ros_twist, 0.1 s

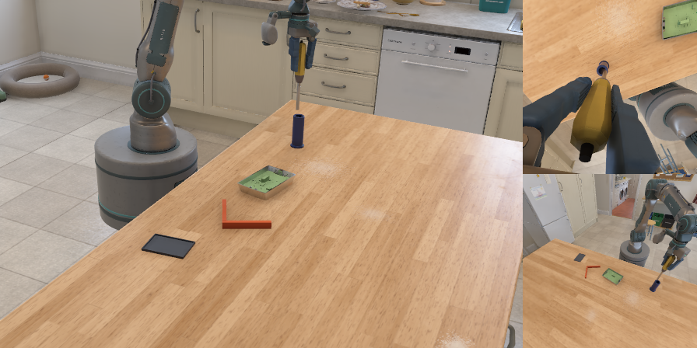R 427 250 285, 0 -1 -100, -64 -77 1, 30. Base. Camera 1199 -1686 914, -37 82 -44, 90 43 3

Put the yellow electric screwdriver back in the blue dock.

twist: {linear: {x: 0.005, y: 0.009, z: -0.005}, angular: {x: 0.00, y: 0.00, z: 0.00}}
gripper: {position: 0.021}
cmd_vel: {linear: {x: 0.000, y: 0.000}, angular: {z: 0.00}}
